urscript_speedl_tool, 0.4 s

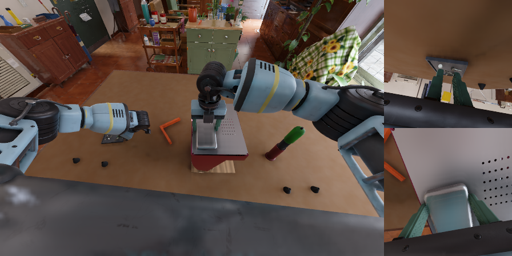R 54 401 310, 0 100 -1, 100 0 -1, 76. L -385 570 394, -76 65 9, -11 0 -99, 19. Base. Camera 604, 0 79 61, 100 0 0

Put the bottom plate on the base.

speedl(in_tool([0.004, -0.001, 0.001, 0.01, -0.01, -0.01]), a=5) # right
rq_move(102) # right
speedl(in_tool([0.000, 0.000, 0.000, 0.00, 0.00, 0.00]), a=5) # left
rq_move(211) # left
set_base([0.000, 0.000, 0.000])
